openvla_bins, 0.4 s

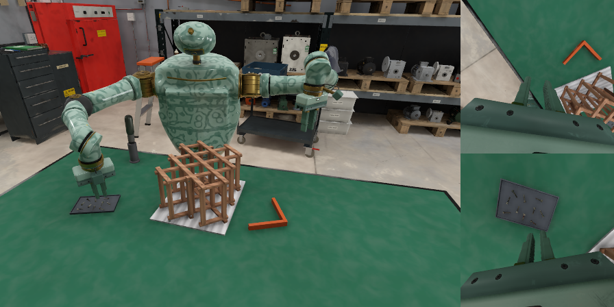R -438 135 896, -8 81 58, 81 -28 51, 13. L 276 -95 948, -1 88 47, -82 26 -51, 26. Base. Camera 628, 2 -88 -47

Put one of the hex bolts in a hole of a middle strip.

124 129 125 130 172 165 29 128 128 128 128 128 128 61 128 128 128
